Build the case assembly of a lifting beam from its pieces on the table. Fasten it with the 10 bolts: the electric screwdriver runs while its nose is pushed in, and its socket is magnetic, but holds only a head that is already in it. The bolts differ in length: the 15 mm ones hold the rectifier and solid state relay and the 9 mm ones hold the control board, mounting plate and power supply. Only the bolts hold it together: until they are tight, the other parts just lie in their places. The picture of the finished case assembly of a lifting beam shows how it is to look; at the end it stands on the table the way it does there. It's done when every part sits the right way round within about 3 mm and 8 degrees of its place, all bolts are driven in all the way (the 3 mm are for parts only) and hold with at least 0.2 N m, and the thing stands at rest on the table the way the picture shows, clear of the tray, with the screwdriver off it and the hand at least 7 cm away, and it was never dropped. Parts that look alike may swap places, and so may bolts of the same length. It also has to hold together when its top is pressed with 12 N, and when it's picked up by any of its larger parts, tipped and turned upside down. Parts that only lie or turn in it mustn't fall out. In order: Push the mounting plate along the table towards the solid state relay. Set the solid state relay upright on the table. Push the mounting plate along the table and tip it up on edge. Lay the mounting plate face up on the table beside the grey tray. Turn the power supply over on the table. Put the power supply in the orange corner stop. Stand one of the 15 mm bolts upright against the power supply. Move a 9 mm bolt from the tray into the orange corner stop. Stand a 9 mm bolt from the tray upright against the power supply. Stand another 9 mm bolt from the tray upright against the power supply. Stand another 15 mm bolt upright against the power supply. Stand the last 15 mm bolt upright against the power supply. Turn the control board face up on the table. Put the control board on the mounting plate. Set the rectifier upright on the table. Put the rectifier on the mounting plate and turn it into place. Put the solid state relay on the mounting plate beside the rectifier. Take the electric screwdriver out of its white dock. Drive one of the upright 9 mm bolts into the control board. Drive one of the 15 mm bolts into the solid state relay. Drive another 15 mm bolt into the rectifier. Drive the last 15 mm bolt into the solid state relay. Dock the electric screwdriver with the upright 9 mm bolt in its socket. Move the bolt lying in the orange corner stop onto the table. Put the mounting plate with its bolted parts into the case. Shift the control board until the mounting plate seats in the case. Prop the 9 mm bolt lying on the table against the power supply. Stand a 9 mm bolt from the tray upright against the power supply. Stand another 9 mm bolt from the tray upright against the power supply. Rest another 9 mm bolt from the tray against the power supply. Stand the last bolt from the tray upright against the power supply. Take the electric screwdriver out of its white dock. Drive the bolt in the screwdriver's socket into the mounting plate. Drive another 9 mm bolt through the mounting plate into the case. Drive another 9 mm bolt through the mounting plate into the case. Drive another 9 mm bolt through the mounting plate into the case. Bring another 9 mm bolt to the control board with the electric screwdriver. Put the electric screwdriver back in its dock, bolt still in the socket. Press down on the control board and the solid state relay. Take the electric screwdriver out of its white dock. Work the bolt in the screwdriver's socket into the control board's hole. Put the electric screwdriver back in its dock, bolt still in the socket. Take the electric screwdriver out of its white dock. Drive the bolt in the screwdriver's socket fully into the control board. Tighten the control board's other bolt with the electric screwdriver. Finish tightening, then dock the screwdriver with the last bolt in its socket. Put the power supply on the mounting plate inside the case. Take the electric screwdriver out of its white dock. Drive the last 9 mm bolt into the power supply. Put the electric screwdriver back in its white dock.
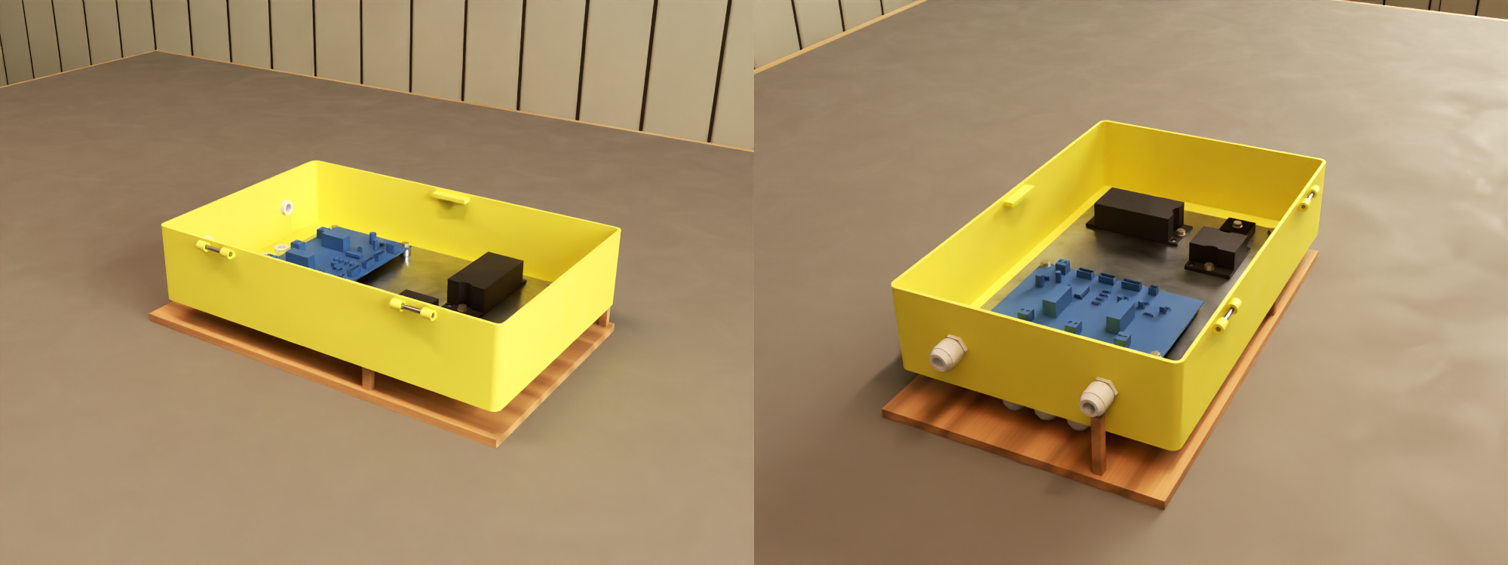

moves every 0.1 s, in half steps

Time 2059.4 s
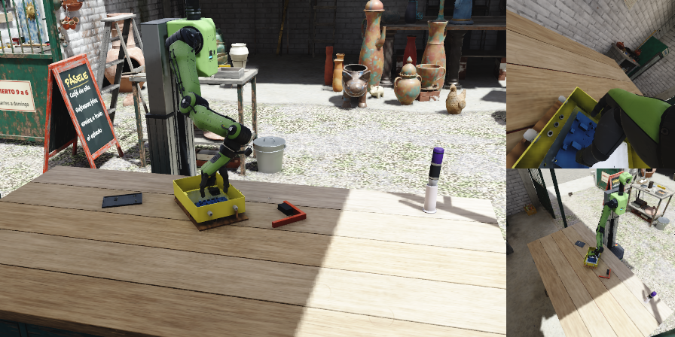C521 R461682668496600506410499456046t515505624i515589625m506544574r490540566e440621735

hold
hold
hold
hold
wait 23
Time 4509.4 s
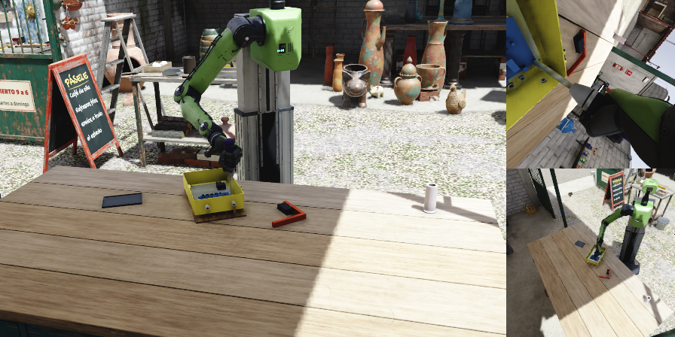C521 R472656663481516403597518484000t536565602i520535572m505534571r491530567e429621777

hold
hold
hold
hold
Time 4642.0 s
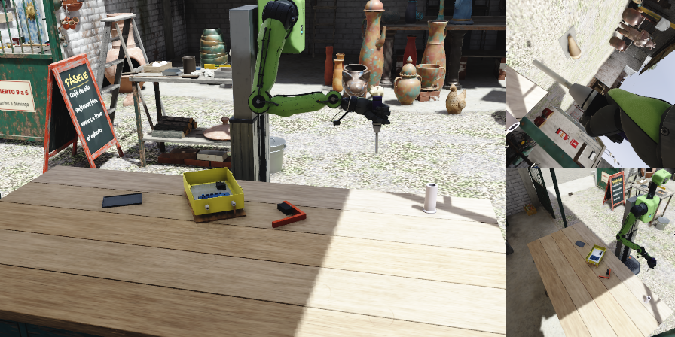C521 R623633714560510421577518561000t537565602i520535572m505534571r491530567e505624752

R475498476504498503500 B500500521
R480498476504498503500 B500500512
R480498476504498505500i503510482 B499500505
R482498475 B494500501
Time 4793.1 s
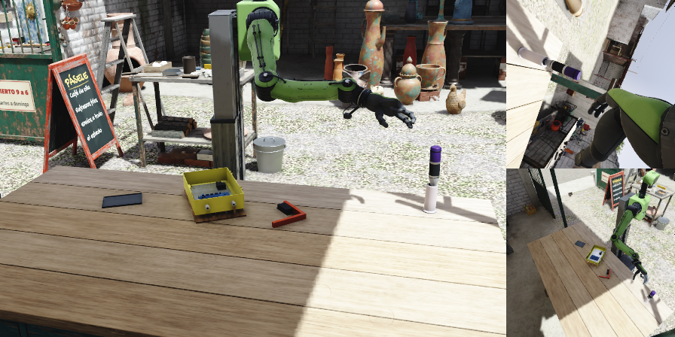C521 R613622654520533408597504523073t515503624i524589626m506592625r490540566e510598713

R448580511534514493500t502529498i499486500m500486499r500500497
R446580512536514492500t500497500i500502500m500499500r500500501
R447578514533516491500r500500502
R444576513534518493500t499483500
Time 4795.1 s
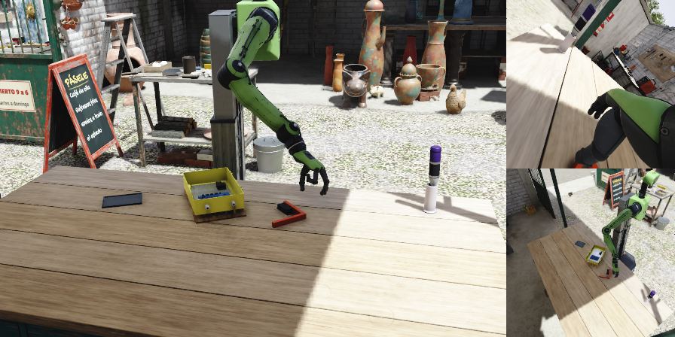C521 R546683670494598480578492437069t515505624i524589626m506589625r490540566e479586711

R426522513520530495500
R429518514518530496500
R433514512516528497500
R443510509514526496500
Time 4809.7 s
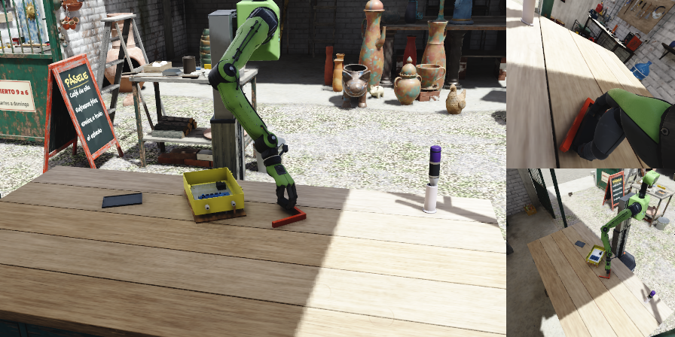C521 R524695673499600500551501414050t515514624i524579625m506578625r490543556e472589716

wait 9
Rt501523496
hold
hold
hold
hold
hold
hold
hold
hold
R501498502500502500500
R511492508497508499500
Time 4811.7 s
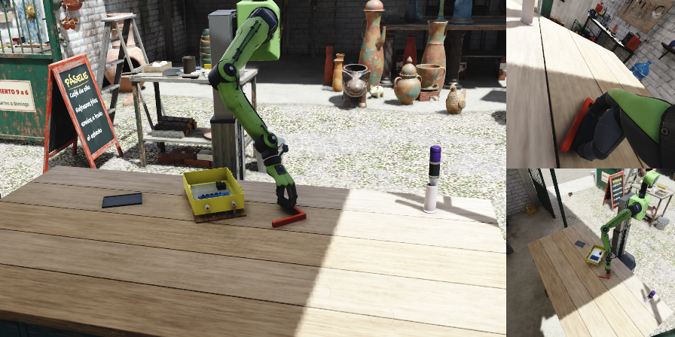C521 R524695673499600500550500413050t515514624i524579625m506578625r490543556e472589716

R520484515497516499500
R531474523495524498500
R534468530494530496500
R537466536493534494500
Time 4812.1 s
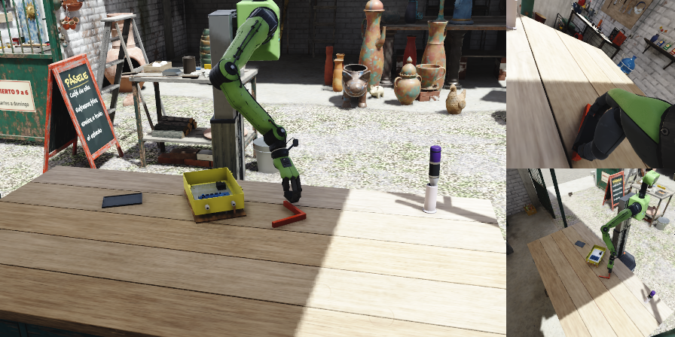C521 R530690678501600496533496406050t515514624i524579625m506578625r490543556e473588715

R537466540490536494500
R536464543491536495500
R535462545491536495500
R531464547492538497500
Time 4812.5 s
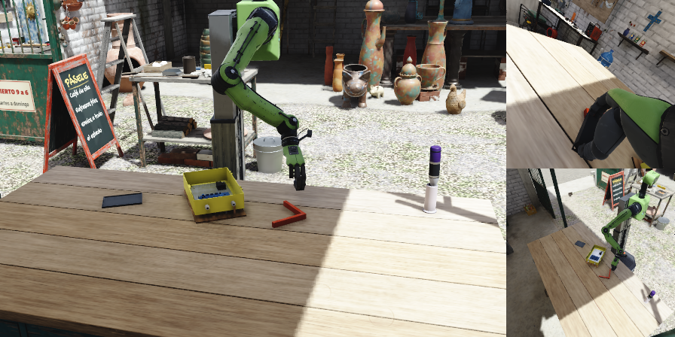C521 R538682686503599489507489401049t515514624i524579625m506578625r490543556e474592717

R528464551495538498500
R523462553496538497500
R519460553497538499500i498489498
R514462553499538498500m500489498
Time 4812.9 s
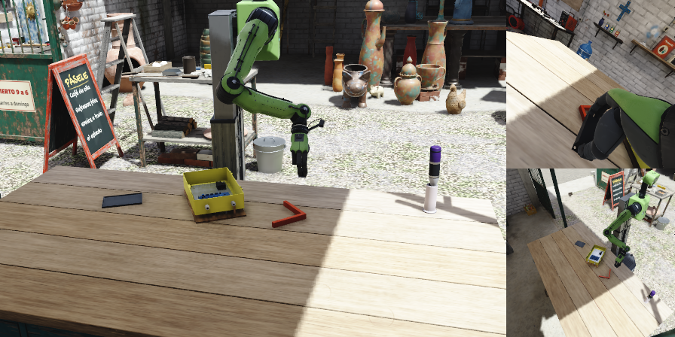C521 R542674697501599485480486403049t515514624i523579625m506578625r490543556e476602723

R510462555501536497500
R506466550502532499500
R502470546502528499500
R499476536502522499500i500489499
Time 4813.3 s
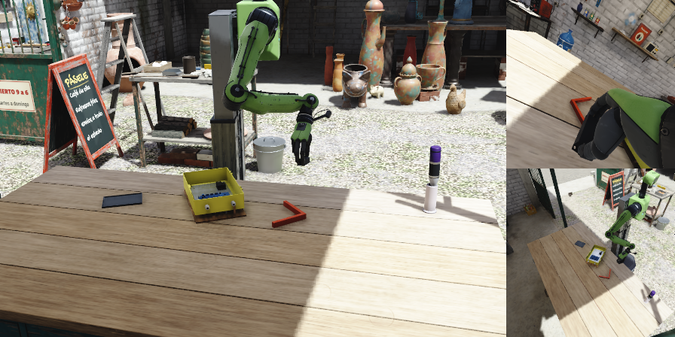C521 R543667707499599486459487410049t515514624i523579625m506578625r490543556e480611728

R498482528502516499500
R499492516
hold
R500500500
hold
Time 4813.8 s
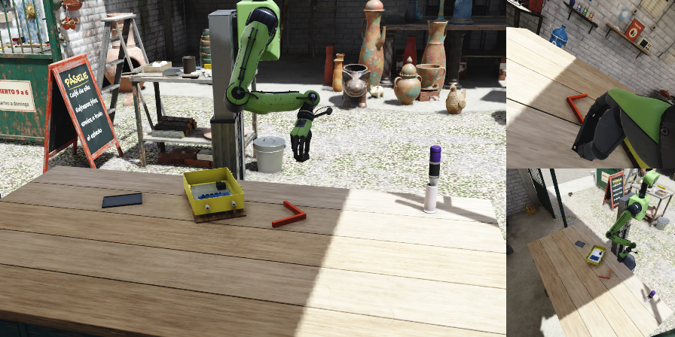C521 R543666710499599486455487412049t515514624i523579625m506578625r490543556e482613730

R500500500500502500500
B500500499
R497500499 B500500492
R488502497498502501500 B500500481
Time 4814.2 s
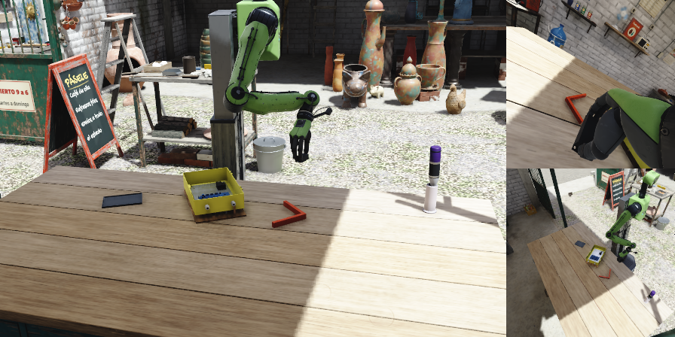C521 R541666709498599486453487413049t515514624i523579625m506578625r490543556e481613730

R473504495496506502500 B500500468
R463506496495510503500 B500500457
R459508497494510501500 B500500447
R460508499494508501500m500488497 B500500438
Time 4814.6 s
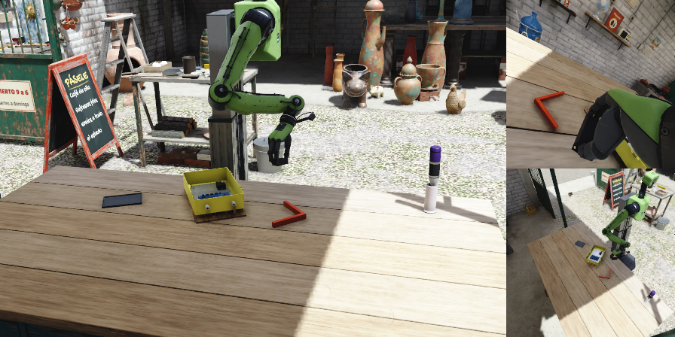C521 R517667704494598483437483424049t515514624i523579625m506578625r490543556e467611732

R463506502496508502500 B500500430
R467506505496508502500 B500500424
R471504505496506502500t502523496 B500500420
R479502503498504501500 B500500418
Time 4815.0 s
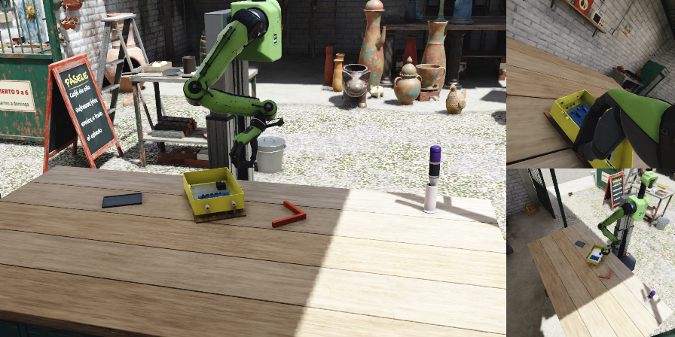C521 R483669703488598483420480444049t515514624i523578625m507578625r490543556e443608741

R488502503 B500500418
R495500503500502500500 B500500420
R500498500 B500500424
R507496497502498499500 B500500429
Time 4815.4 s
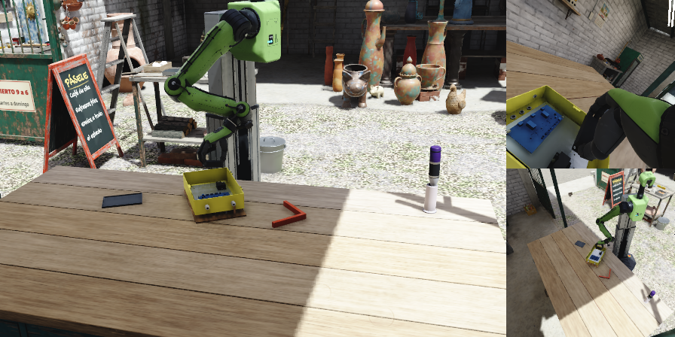C521 R455669709484598486409480464049t515514624i523578625m507578625r490543556e424608755

R514496493 B500500436
R519494489503496496500 B500500445
R524494484503494496500 B500500455
R528492480503492496500 B500500466
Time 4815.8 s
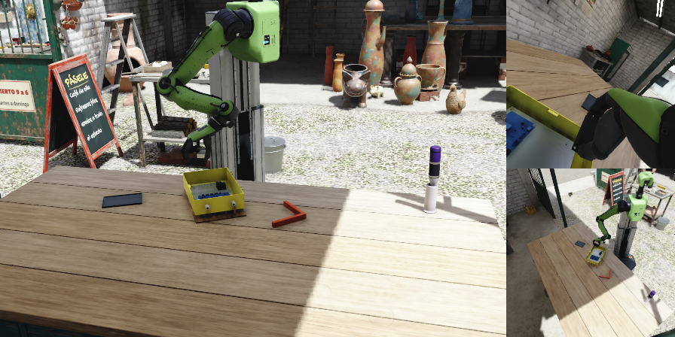C521 R442668714484598489405481474049t515514624i523578625m507578625r490543556e414609767

R530492479505492496500 B500500478
R534492477504492494500 B500500490
R534492477504490494500
R528492480502492495500
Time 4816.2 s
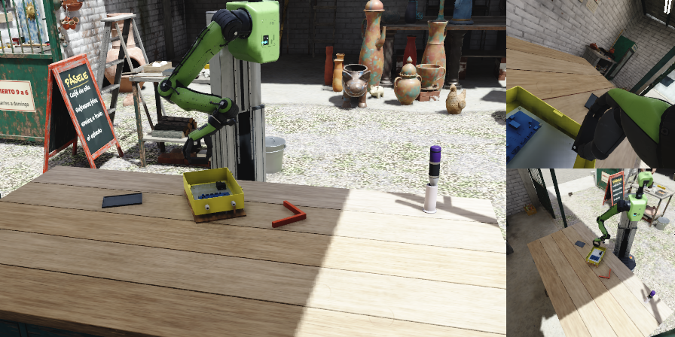C521 R444666711488599491405486471049t515514624i523578625m507578625r490543556e416612768

R518494487501494497500
R508496494501496497500
R504498498
hold
hold
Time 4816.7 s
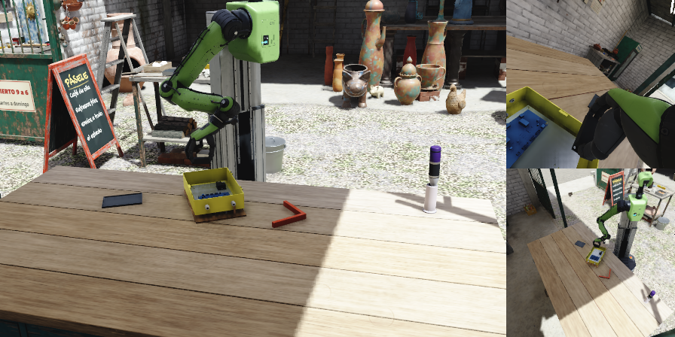C521 R446666710489599491406487469049t515514624i523578625m507578625r490543556e417613766

Rt503523496
hold
hold
R500500500500500500500t501523496
hold
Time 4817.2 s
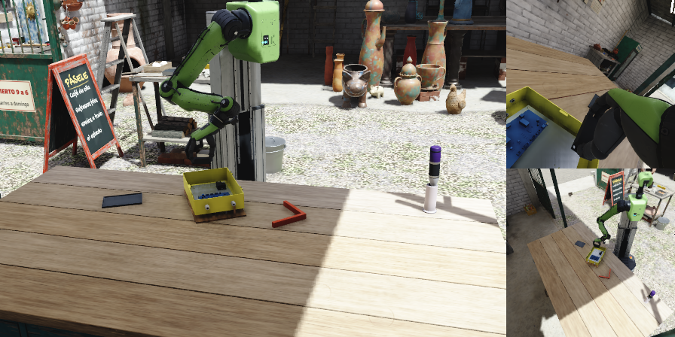C521 R446666709489599491406487469049t516514624i523578625m507578625r490543556e417613766

R502508499503500501500
R503524496508502498500
R503542496510502498500
R500558500508500494500
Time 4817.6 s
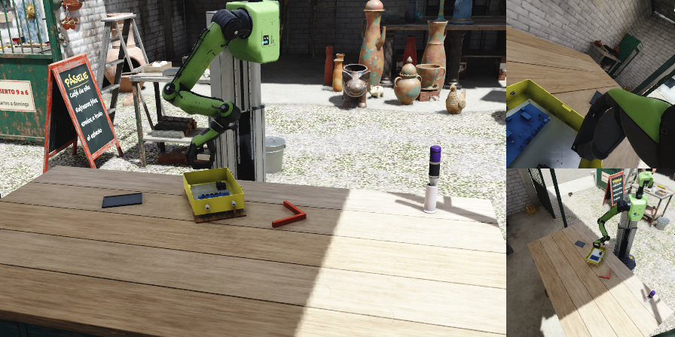C521 R447672709490599496406490469049t516514624i523578625m507578625r490543556e420615767

R498562501506500493500
R498558501505500491500
R500546500
R500534500502500495500
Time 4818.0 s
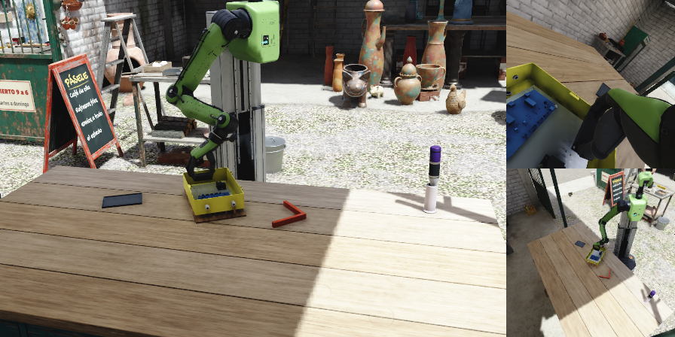C521 R447683709495600500405496469049t516514624i523578625m507578625r490543556e422619770

R500526500
R500520500501500497500
R500514500
hold
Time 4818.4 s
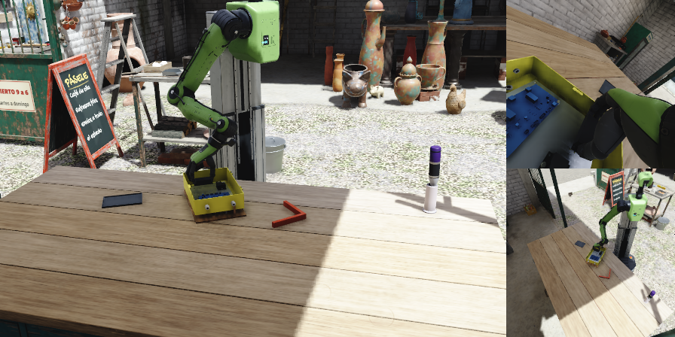C521 R447687709497600500405498469049t516514624i523578625m507578625r490543556e424620771

hold
hold
hold
hold
Rt500523496
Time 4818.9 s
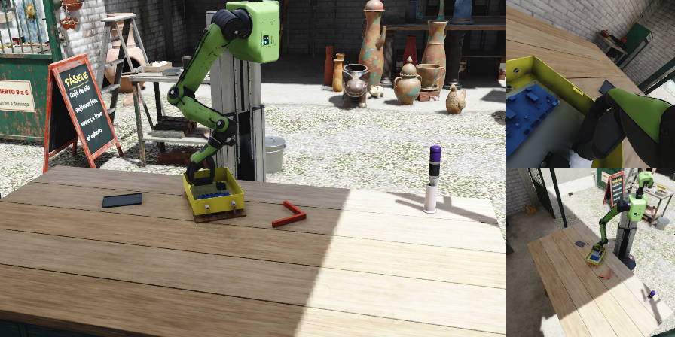C521 R447687709497600500405498469049t516514624i523578625m507578625r490543556e424620771

hold
hold
hold
Rt502523496
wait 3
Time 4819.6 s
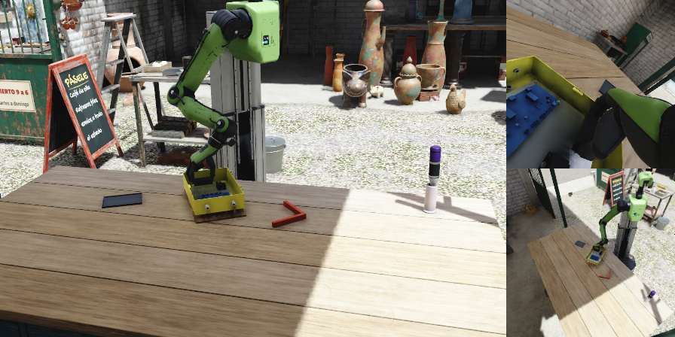C521 R447687709497600500405498469049t515514624i523578625m507578625r490543556e424620771

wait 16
Rt502523496
hold
hold
hold
hold
hold
hold
hold
hold
hold
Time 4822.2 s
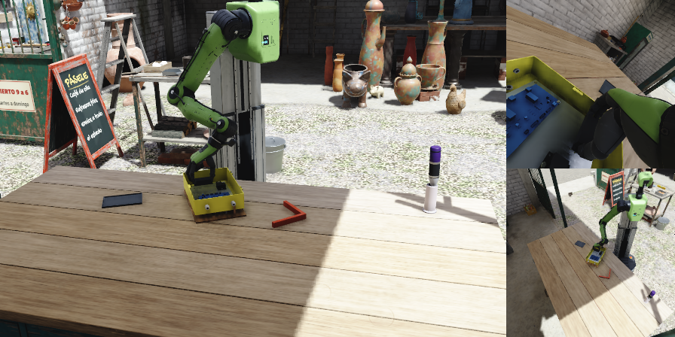C521 R447687709497600500405498469049t515514624i523578625m507578625r490543556e424620771

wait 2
Rt502523496
R500504500500500500500
R498510501502502499500
R498514501
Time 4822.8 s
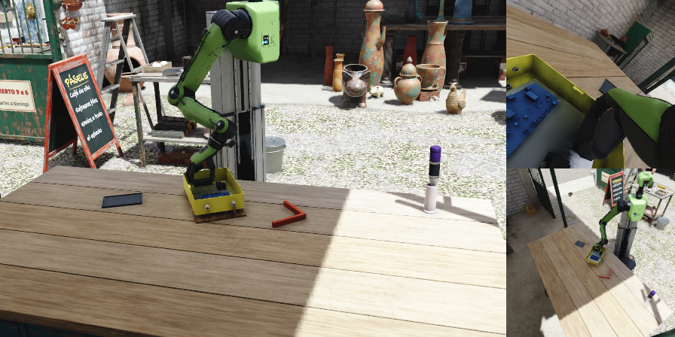C521 R446688709498600501405498469049t515514624i523578625m507578625r490543556e424620771

R500512500
R500510500502500499500
R500508500
hold
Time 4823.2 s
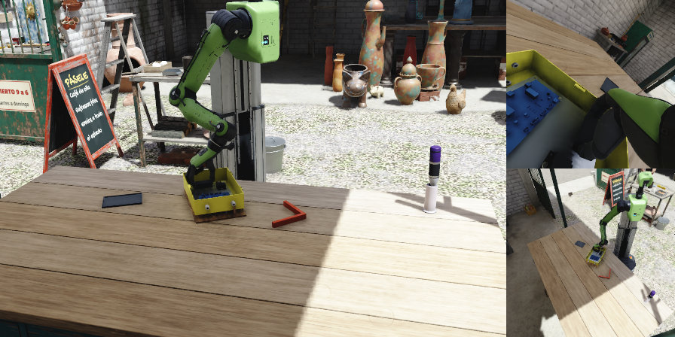C521 R446690709498600502405499469049t515514624i523578625m507578625r490543556e425621771

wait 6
R500500500
hold
hold
hold
hold
Rm499488497
hold
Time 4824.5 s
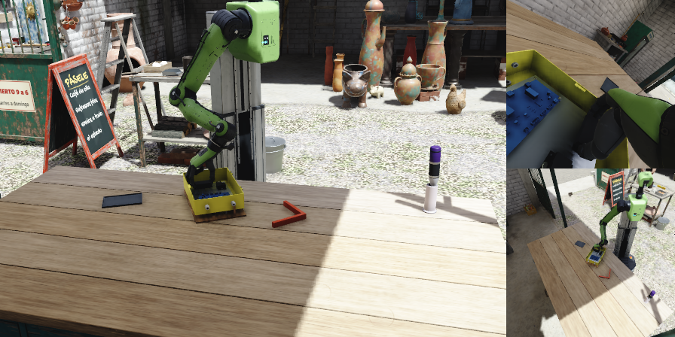C521 R446690709498600502405499469049t515514624i523578625m507578625r490543556e425621771

hold
hold
hold
hold
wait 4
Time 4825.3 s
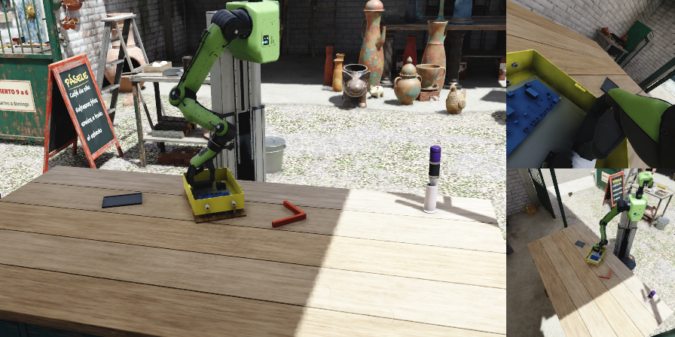C521 R446690709498600502405499469049t515514624i523578625m506578625r490543556e425621771

hold
hold
hold
hold
hold
hold
hold
Rt501523496
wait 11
R500502500500498500500
R500504500
R498504501
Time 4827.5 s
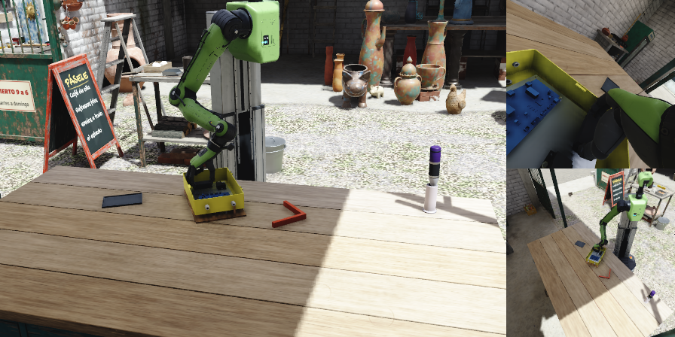C521 R446691709498600502405499468049t515514624i523578625m506578625r490543556e425621771

R500504500
R500504500500500500500
R502504499
hold
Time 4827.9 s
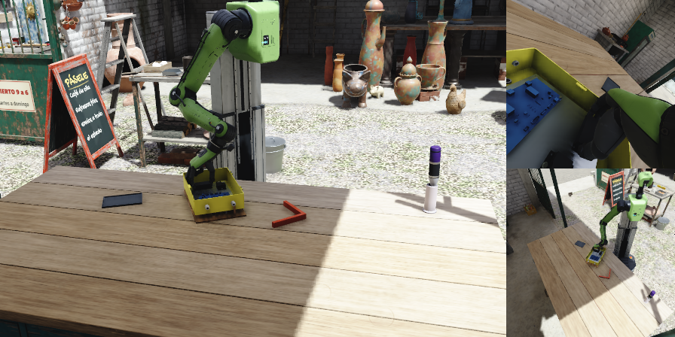C521 R446691709498600502405499468049t515514624i523578625m506578625r490543556e425621771

hold
Rt500523496
R501502502
hold
